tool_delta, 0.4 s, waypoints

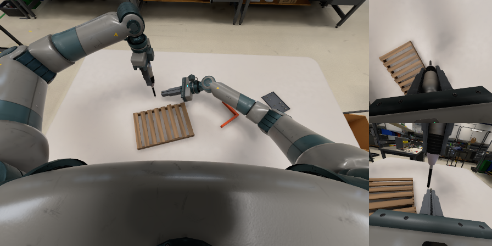R -117 626 471, -93 36 5, 6 0 100, 2. L -168 505 464, -1 100 0, 6 0 100, 36. Base. Camera 709, 0 91 42, 100 0 0

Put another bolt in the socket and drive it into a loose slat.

R500500500500500500502 L505489499500500500465 B500500500
